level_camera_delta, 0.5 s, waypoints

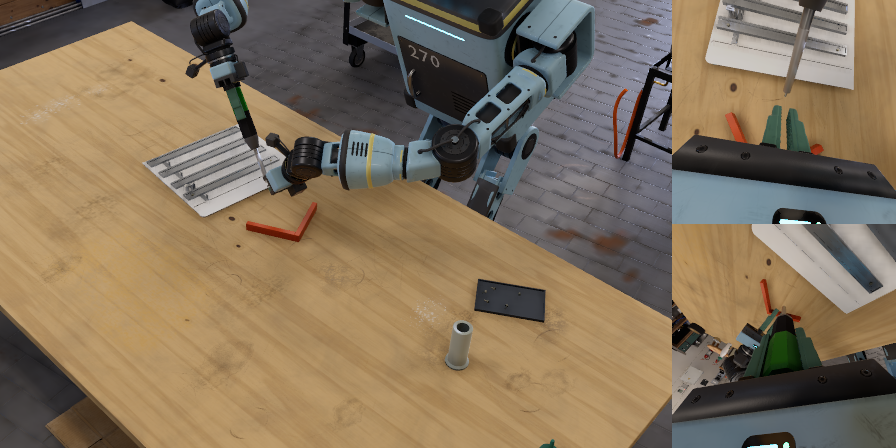R -188 1061 1676, 36 81 -47, 11 46 88, 33. L -103 1196 1569, -36 79 50, 80 -1 60, 9. Base. Camera 2036, 2 64 77, 100 -3 0

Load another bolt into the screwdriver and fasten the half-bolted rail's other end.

R396477496525454538467 L641497430505437476501 B500500500
